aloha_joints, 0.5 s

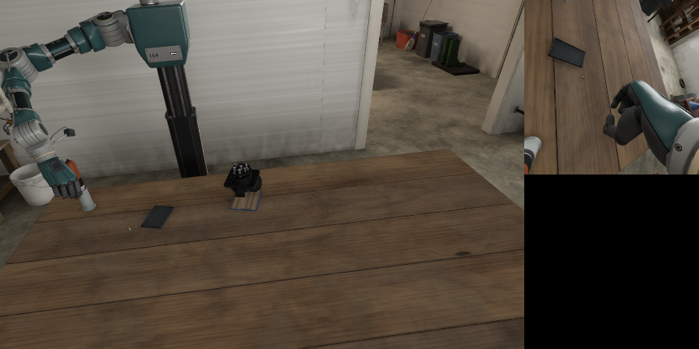R joints 68 63 -95 86 94 -37 -34, 542 -297 160, -3 -16 -99, 64 75 -14, 5, tips 18 32 106, 18 61 108, 6 44 74, -10 40 66, -21 39 59. Torso joints 834. Base. Camera 1443 253 761, -83 7 -56, 12 99 -6
[1.193, 1.092, -1.664, 1.499, 1.638, -0.653, -0.595, 0.05, 0.018, 0.032, 0.106, 0.018, 0.061, 0.108, 0.006, 0.044, 0.074, -0.010, 0.040, 0.066, -0.021, 0.039, 0.059, 0.834, 0.000, 0.000, 0.000]

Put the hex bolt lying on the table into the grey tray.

[1.113, 1.111, -1.688, 1.671, 1.159, -0.496, 0.209, 0.05, 0.018, 0.033, 0.106, 0.018, 0.062, 0.107, 0.006, 0.044, 0.075, -0.010, 0.040, 0.066, -0.021, 0.039, 0.060, 0.834, 0.000, 0.000, 0.000]
